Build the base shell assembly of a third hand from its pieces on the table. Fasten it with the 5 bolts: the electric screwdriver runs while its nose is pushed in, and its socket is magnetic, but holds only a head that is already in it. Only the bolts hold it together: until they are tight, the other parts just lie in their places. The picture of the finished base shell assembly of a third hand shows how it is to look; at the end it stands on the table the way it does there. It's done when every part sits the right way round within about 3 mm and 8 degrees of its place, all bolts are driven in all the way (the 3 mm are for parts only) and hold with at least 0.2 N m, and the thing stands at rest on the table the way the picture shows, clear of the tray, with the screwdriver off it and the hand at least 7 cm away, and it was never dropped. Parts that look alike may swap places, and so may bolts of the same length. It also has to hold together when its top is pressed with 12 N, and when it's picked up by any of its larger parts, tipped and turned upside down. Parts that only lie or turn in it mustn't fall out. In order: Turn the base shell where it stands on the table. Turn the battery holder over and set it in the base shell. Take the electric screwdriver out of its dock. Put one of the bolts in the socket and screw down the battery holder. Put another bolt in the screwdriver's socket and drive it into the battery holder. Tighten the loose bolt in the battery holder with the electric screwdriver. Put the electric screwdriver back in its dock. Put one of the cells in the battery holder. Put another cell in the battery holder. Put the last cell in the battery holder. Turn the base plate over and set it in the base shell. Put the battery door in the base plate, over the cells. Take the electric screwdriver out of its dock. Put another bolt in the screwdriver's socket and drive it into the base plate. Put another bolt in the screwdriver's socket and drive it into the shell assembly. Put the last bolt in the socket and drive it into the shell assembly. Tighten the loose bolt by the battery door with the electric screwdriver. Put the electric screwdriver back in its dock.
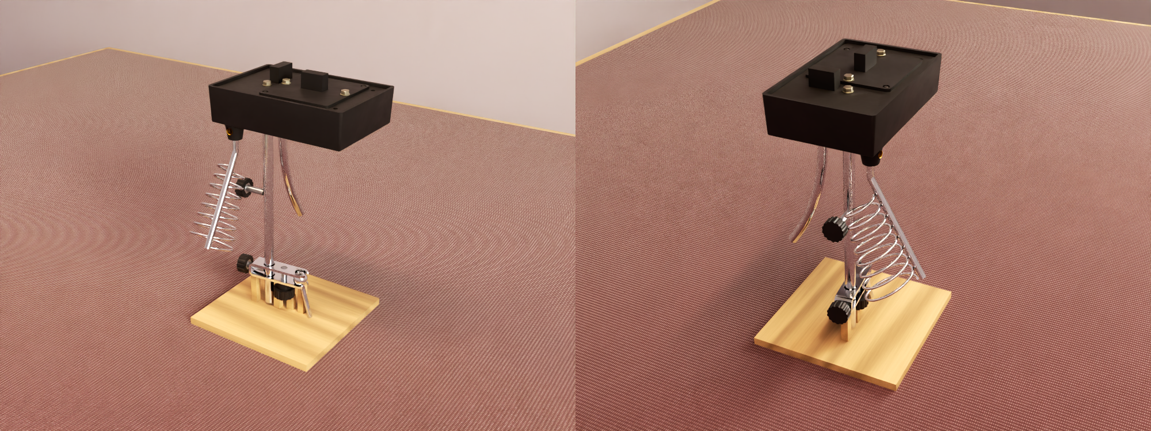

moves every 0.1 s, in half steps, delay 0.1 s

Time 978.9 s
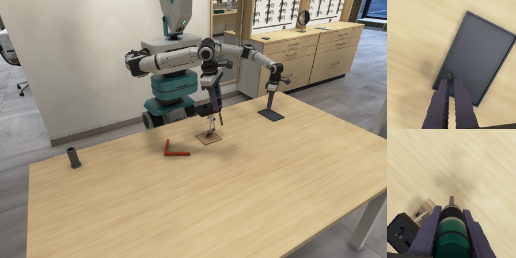C532 R526633503519598511457519412034e440585513 L619694617496600502454500411010e587618683

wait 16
L501504503500502500500
L501516503502504501500
L501524504502504501500
L499522502
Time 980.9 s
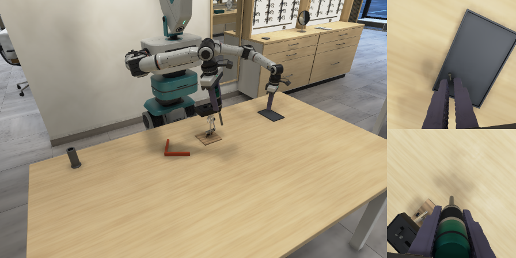C532 R526633503519598511457519412034e440585513 L619696617495600503453500412010e587618682

L501516503498502499500
L502512501
L501508503500500500500
hold
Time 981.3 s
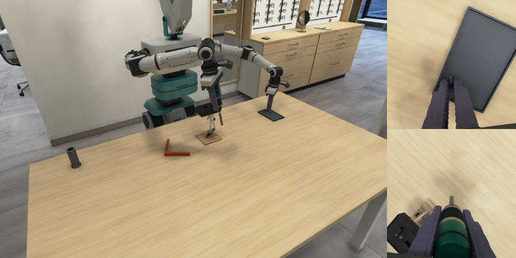C532 R526633503519598511457519412034e440585513 L619699618495600502452500412010e587620682

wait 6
L499502502
L499500502500500500490
hold
hold
hold
hold
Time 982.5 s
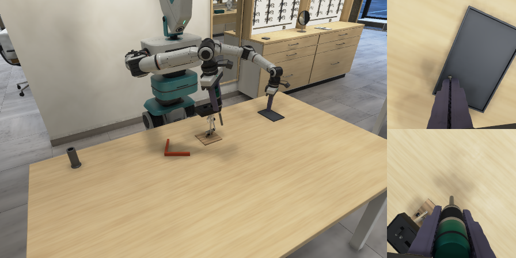C532 R526633503519598511457519412034e440585513 L619699618495600502452500412001e587619682

hold
hold
hold
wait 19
L498488499
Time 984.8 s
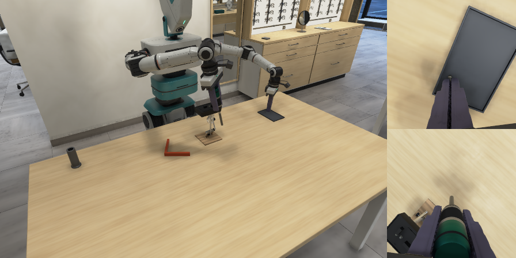C532 R526633503519598511457519412034e440585513 L619699618495600502452500412002e587619682

L495472496499504502500
L480468479496514507500
L460474455491524514500
L444478433485536520500
